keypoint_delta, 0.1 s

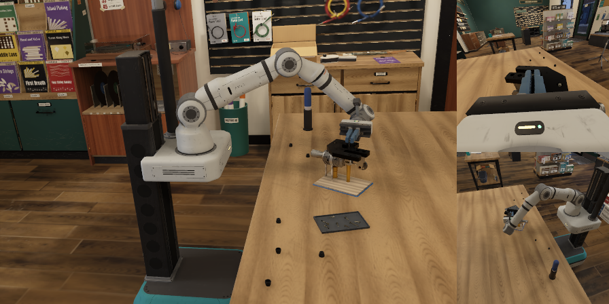R 387 590 1499, -44 8 -89, -90 0 44, 6. Base. Camera 758, -3 38 93, 100 7 0

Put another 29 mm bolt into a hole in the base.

R501503501494501502505501497
